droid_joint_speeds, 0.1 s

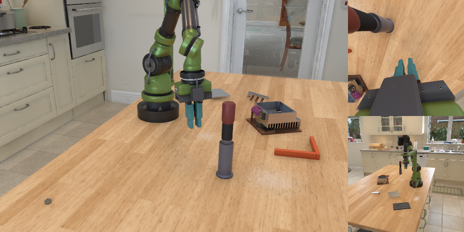R joints 20 21 -40 110 4 61 -32, 236 -312 121, 6 -1 -100, -82 -57 -5, 13. Camera 464 -1164 485, -30 88 -36, 95 32 0

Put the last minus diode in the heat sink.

[0.46, 0.19, -0.13, -0.12, 0.28, -0.17, -0.02, 0.86]
